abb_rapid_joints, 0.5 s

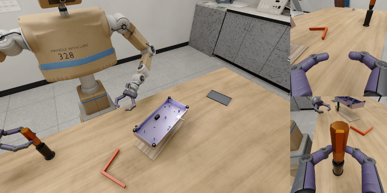R joints 50 72 -65 84 -49 51 118, 373 -317 171, 14 89 -42, 99 -16 -2, 22, tips 0 -19 145, 0 19 146. L joints -5 44 -37 115 -14 -3 118, 340 109 92, 55 -78 -31, -82 -58 0, 40, tips 0 29 130, 0 -28 130. Torso joints 507. Base. Camera 912 -40 717, -65 35 -68, 49 87 -2
T_ROB_R: MoveAbsJ [49.8,72.0,-65.1,84.1,-48.9,50.9,118.2], vmax, fine, tool0;
T_ROB_R: g_MoveTo 22.0;
T_ROB_R: Set_thumb [0.0,-19.2,145.5];
T_ROB_R: Set_index [0.0,19.4,145.7];
T_ROB_L: MoveAbsJ [-5.1,44.4,-36.9,115.1,-13.7,-2.9,117.6], vmax, fine, tool0;
T_ROB_L: g_MoveTo 39.8;
T_ROB_L: Set_thumb [0.0,28.7,130.0];
T_ROB_L: Set_index [0.0,-27.7,130.4];
Set_torso [507.4];
Set_base [0.0,0.0,0.0];

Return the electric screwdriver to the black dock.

T_ROB_R: MoveAbsJ [49.4,71.6,-65.5,83.4,-48.6,51.0,117.4], vmax, fine, tool0;
T_ROB_R: g_MoveTo 7.1;
T_ROB_R: Set_thumb [0.0,8.3,132.0];
T_ROB_R: Set_index [0.0,-19.6,123.7];
T_ROB_L: g_MoveTo 40.1;
T_ROB_L: Set_index [0.0,-27.8,130.3];
Set_base [0.0,-0.2,0.0];
